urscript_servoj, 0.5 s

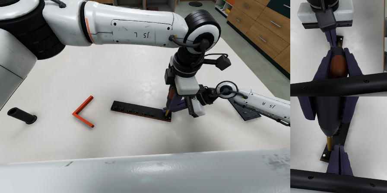R joints 37 63 -62 113 -82 48 -55, 381 -120 32, 6 71 -70, 100 -9 0, 2. L joints 99 -7 -94 86 -81 85 3, 356 -118 157, 0 0 -100, -100 0 0, 32. Torso joints 326. Base. Camera 139 -3 523, 56 -3 -83, -5 -100 0
servoj([0.6491, 1.0967, -1.0790, 1.9802, -1.4299, 0.8310, -0.9570]) # right
rq_move(252) # right
servoj([1.7225, -0.1268, -1.6421, 1.5030, -1.4157, 1.4913, 0.0511]) # left
rq_move(191) # left
set_torso([0.326])
set_base([0.000, 0.000, 0.0000])

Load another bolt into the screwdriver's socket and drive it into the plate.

servoj([0.6476, 1.0855, -1.0885, 1.9689, -1.4471, 0.8314, -0.9515]) # right
rq_move(255) # right
servoj([1.7130, -0.1258, -1.6496, 1.5026, -1.4209, 1.4825, 0.0483]) # left
rq_move(211) # left
set_torso([0.325])
set_base([0.000, 0.000, 0.0001])
